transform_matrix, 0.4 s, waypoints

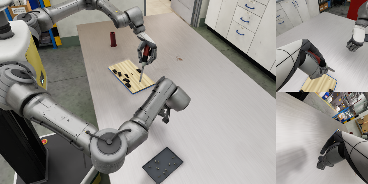R 619 -242 48, 24 19 -95, -56 83 2, 0, tips 18 39 122, 19 62 124, 7 47 77, -11 43 71. L 629 -6 197, -34 -29 -90, -88 43 20, 19, tips 16 -32 133, 20 -68 135, 5 -66 133, -11 -46 60. Base. Camera 327 -848 794, 22 71 -67, 95 -30 0
right matrix: -0.790 -0.563 0.242 0.619 -0.532 0.826 0.187 -0.242 -0.306 0.019 -0.952 0.048; gripper: 0.000; thumb: 0.018 0.039 0.122; index: 0.019 0.062 0.124; middle: 0.007 0.047 0.077; ring: -0.011 0.043 0.071
left matrix: -0.329 -0.880 -0.342 0.629 -0.856 0.431 -0.286 -0.006 0.399 0.199 -0.895 0.197; gripper: 0.019; thumb: 0.016 -0.032 0.133; index: 0.020 -0.068 0.135; middle: 0.005 -0.066 0.133; ring: -0.011 -0.046 0.060
base: 0.000 0.000 0.000

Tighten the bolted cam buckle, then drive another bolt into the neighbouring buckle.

right matrix: -0.976 -0.214 0.032 0.621 -0.213 0.977 0.016 -0.269 -0.035 0.009 -0.999 0.061; middle: 0.007 0.047 0.079; ring: -0.011 0.044 0.071
left matrix: -0.477 -0.842 -0.251 0.588 -0.844 0.519 -0.137 0.084 0.245 0.147 -0.958 0.203; gripper: 0.005; thumb: 0.012 -0.075 0.112; index: 0.022 -0.041 0.124; middle: 0.005 -0.050 0.125; ring: -0.011 -0.046 0.061
